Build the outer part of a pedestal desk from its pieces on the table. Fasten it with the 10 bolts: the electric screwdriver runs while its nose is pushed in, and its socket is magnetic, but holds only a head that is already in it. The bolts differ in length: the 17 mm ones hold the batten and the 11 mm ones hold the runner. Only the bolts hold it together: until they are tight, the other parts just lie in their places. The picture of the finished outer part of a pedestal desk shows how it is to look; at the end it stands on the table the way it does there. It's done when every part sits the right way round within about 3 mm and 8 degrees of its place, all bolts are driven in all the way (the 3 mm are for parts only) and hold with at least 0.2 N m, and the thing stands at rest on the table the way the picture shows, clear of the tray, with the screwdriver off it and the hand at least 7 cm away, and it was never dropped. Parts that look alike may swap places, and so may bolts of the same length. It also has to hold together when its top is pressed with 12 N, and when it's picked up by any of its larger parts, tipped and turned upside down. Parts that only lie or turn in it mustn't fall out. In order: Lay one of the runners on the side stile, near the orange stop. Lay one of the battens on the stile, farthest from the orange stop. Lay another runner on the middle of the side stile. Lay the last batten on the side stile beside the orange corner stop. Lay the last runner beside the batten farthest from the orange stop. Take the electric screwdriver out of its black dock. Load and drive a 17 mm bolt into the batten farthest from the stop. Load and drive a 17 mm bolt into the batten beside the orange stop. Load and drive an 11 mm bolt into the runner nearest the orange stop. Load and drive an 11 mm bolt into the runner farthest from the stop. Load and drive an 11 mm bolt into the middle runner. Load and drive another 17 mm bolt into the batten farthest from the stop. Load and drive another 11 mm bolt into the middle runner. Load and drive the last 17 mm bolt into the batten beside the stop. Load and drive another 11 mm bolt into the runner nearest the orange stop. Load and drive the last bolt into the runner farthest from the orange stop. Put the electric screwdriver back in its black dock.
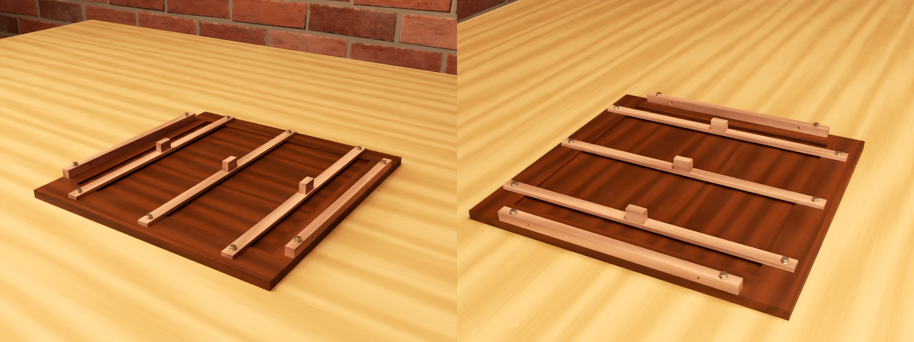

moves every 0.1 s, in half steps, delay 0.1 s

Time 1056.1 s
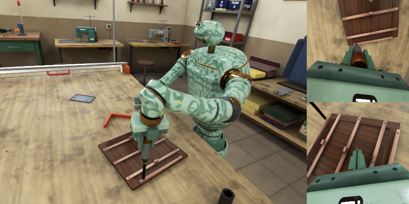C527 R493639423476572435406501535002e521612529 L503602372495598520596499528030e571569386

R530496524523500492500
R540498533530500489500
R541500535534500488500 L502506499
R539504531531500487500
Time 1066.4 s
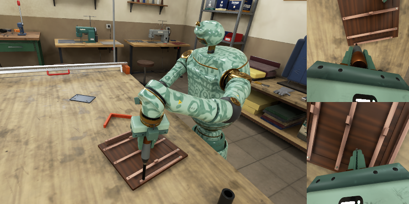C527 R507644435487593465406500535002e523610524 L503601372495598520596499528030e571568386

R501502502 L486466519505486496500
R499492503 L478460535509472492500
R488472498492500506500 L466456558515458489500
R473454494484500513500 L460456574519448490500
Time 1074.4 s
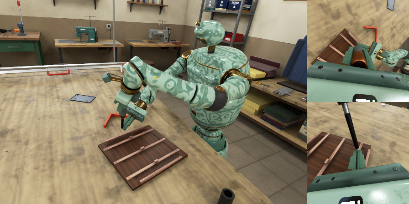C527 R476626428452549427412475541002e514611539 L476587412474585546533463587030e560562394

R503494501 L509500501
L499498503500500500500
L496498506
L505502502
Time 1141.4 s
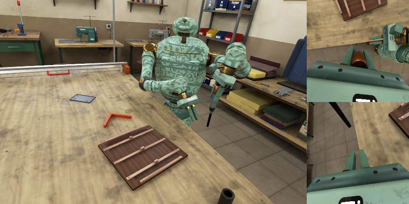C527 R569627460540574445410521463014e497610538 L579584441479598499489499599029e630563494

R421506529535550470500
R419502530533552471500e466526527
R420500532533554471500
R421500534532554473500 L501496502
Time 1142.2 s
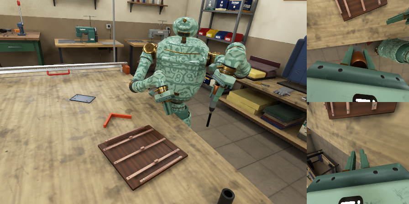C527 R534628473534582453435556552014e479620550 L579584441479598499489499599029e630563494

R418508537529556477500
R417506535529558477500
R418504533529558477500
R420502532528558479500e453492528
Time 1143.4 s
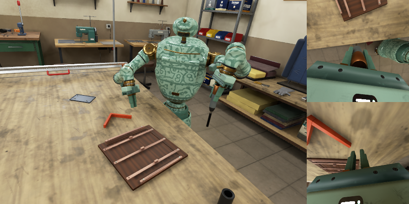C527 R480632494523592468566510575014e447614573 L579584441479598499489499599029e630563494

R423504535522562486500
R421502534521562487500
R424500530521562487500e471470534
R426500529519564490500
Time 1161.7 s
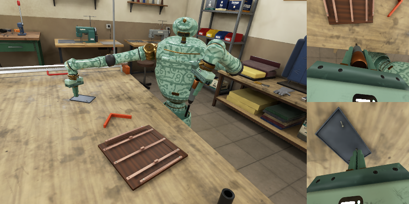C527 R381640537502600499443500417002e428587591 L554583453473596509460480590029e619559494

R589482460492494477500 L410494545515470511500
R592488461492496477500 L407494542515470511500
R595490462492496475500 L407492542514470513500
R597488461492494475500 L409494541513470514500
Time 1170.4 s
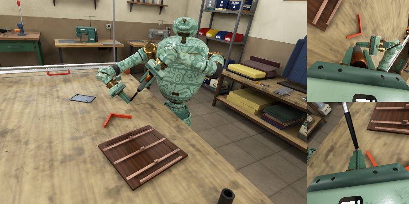C527 R476624494573565476464507407002e438603578 L496588482442581507428445541029e594565498

L496500500
L502498510
L502498506
L497498497
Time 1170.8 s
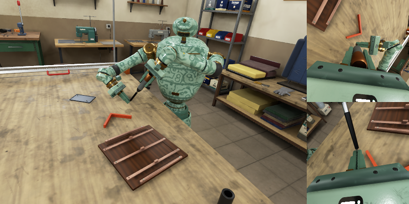C527 R476624494573564476464507407002e438603578 L495587482442581507428445541029e594564498

L497498499
L499496509
R503496501 L500496504
L496498495499502503500
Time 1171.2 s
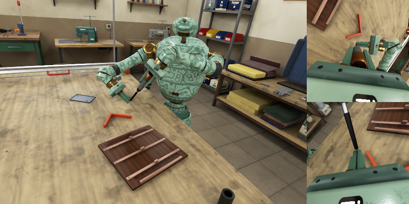C527 R476624494573564476464507407002e438603578 L495587482442581507427445542029e593564498

L494500496491520508500
L496500506476542515500
L497498508466556521500
L498498505462566523500
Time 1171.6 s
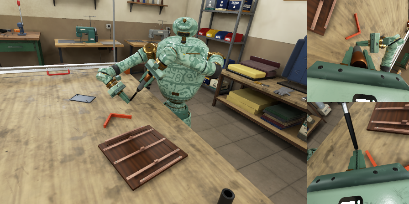C527 R476623494573564476463507407002e438603578 L494587482440580510438446557030e593567498

L497498503462570523500
L497498508462570523500
L498496510460570524500
L499496509462566523500
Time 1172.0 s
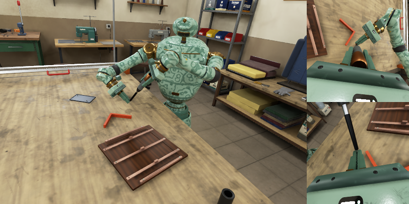C527 R476624494573564476463507407001e438603578 L494587483435574520484462591030e593573498

L500498504483532512500
L501498502504494500500
L501498502509484496500
hold
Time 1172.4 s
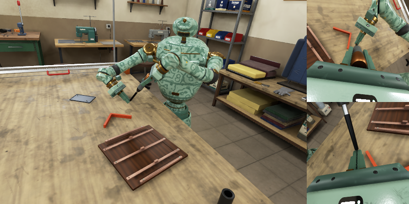C527 R476623494573564476463507407001e438603578 L494587483435572525510475596029e591575499

hold
hold
hold
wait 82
R503498501499500498514
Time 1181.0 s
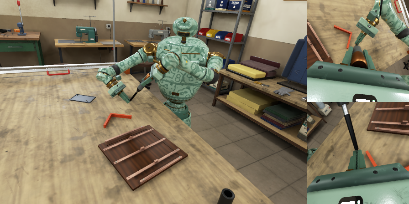C527 R476623494573564476463507407002e438603578 L494587483435572524506473596029e591575499

R503498501499500498510
L501496502
R493496503 L504490500
R481492506 L509482496
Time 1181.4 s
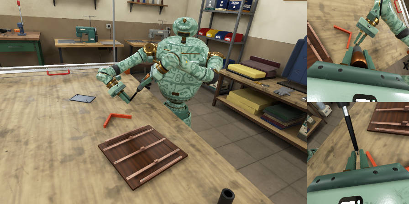C527 R477623494573564476464507407012e438604578 L494587483435572525506473596029e591575499

R471488523 L513476495
R466488547 L515472494
R472496573 L512476497
R484504590 L510484498
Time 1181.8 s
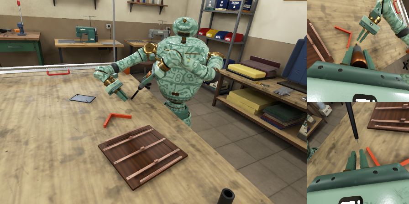C527 R471622499573564476463507407012e435601583 L497583482435572525506473596029e593573498

R495506596e477480599 L506490499
R500508598
R500510598
R498510597
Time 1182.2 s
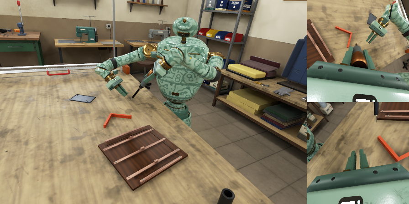C527 R469623519573564475463506407012e429596604 L498581482435572525506473596029e593572498

R494510579e484376564
R493506555
R489504540500498500500e497374497
R483506538e504436509 Le498504501
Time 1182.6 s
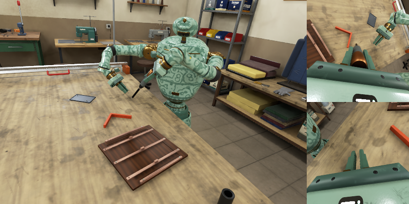C527 R467625536573564475463507407012e426569618 L498581482435572524506473596029e593572498

R477506542503502501500e507478527
R452508540513510505500e508484529 Le500504496
R428510539522516510500e507484521
R410516528532524515500
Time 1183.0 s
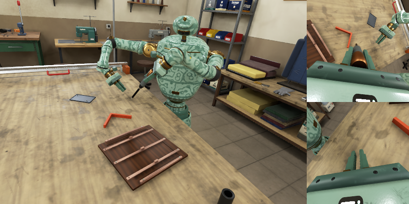C527 R461626543571566476461509409012e427559621 L498580482435572524506473596029e593571499

R400512516538530519500
R401514512539534520500
R401510503535536522500
R402512498534538523500
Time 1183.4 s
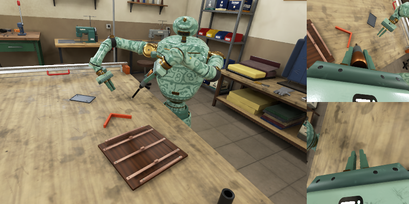C527 R440630547558579480440525424012e427558622 L498581482435572524506473596029e593572498

R399514497532540523500
R397512498530540524500
R404512499527538523500
R435508501518528516500
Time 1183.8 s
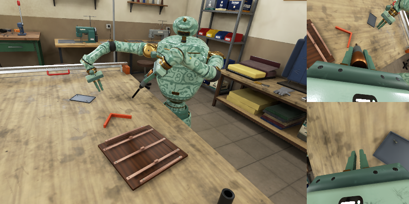C527 R418632547539591487418528451012e426567618 L498581482435572524506473596029e593572498

R468504501509516511500
R483500501504508509500
R486500502502506506500
R483500501504508505500
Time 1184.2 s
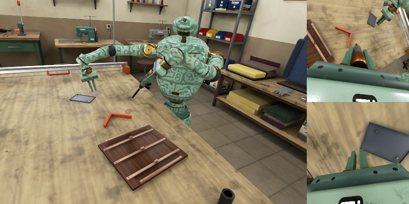C527 R408634546529595490409524466012e426574616 L498581482435572524506473596029e593572498

R483502501504508505500
R485502500504506505500e497494493
R485500500502506506500
R483498501502508506500e498484496
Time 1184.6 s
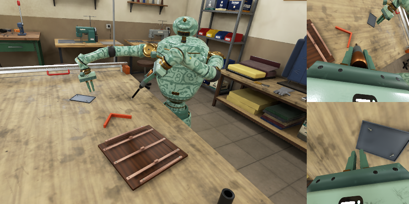C527 R405634546526596492407522471012e425575614 L498581482435572524506473596029e593572498

R486500502504508505500e499480492 L501494502
R484498504504508505500
R484502503504508505500e497486493
R479504502504508505500e498480490
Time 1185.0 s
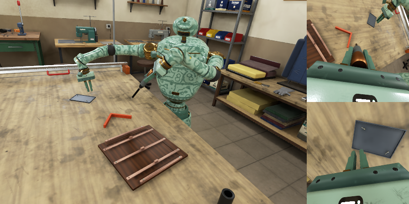C527 R401634546522597493405519477012e425572613 L498581482435572524506473596029e593572498

R475500502503510507500e497480488
R475500502503512507500e497482488 Le500504496
R475502502503512507500
R468498503503512507500e499478487
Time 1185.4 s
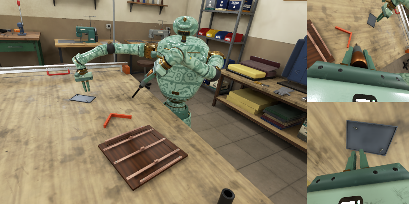C527 R396635546517598494403516484012e425569610 L498581482435572524506473596029e593572498

R472496505505512507500
R474500505506512508500e500480480
R461508501507516512500e500480474 Le501508493
R446510497506524515500e501474461
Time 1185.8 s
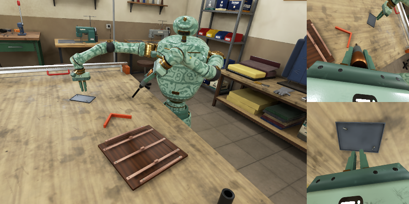C527 R390636547512599496401511494012e425565606 L498581482435572524506473596029e593571499

R444516502506524515500
R458518505504518514500
R478522505504510509500
R492520501
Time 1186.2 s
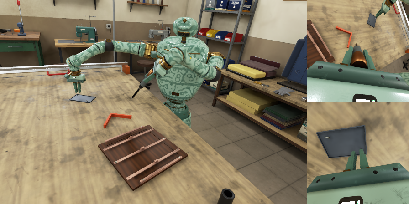C527 R379639546501600499401501510012e425562598 L498581482435572524506473596029e593572498

R500512500
hold
R501498502
hold
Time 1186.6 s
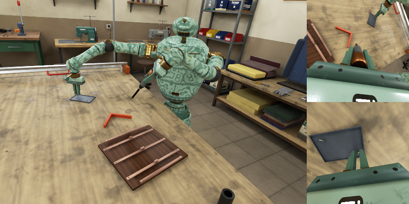C527 R378642546500600500401500511012e425563596 L498581482435572525506473596029e593572498

hold
hold
hold
hold
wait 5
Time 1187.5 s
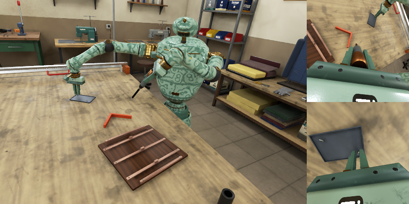C527 R378642546500600500401500511012e425563596 L498581482435572525506473596029e593572498

hold
hold
hold
hold
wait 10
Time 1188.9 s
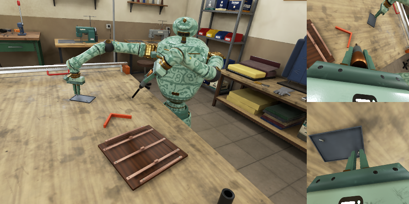C527 R378642546500600500401500511012e425563596 L498581482435572525506473596029e593572498

hold
hold
hold
hold
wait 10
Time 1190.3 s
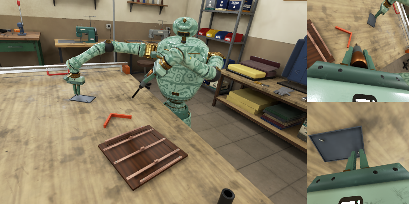C527 R378642546500600500401500511012e425563596 L498581482435572525506473596029e593572498

hold
hold
hold
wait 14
R501498502500500500503
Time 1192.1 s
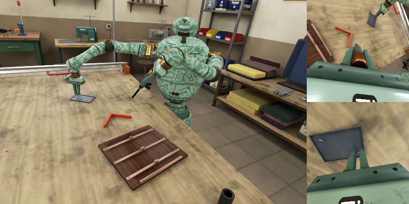C527 R378642546500600500401500511012e425563596 L498581482435572525506473596029e593572498

R500500500
R499504498498498501496e500510500
R499508498 Le500502500
R500510500500498500500
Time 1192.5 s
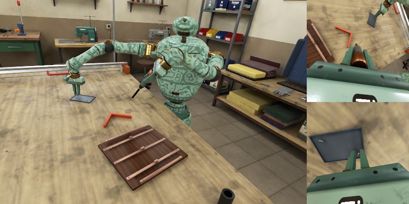C527 R378642545500600500401500511010e425564596 L498581481435572524506473596029e593571498

R499510498
R499506498
R501506502
R500506500
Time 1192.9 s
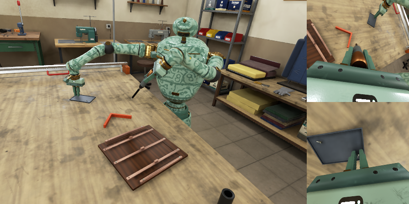C527 R378645545500600500400500510010e425566595 L498581482435572524506473596029e593572498

hold
hold
hold
hold
hold
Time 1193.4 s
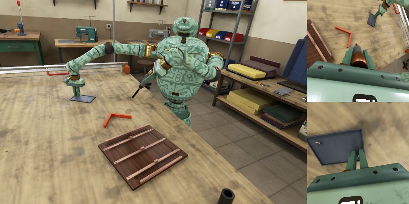C527 R378646545500600500400500510010e425566595 L498581482435572525506473596029e593572498

hold
hold
hold
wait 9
R501498502499500498497
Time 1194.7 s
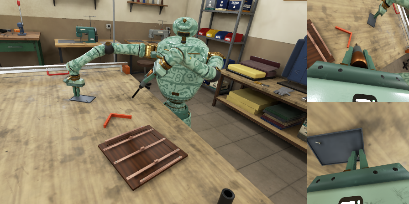C527 R378646545500600500400500510010e425566595 L498581482435572525506473596029e593572498

hold
Re500508504
hold
hold
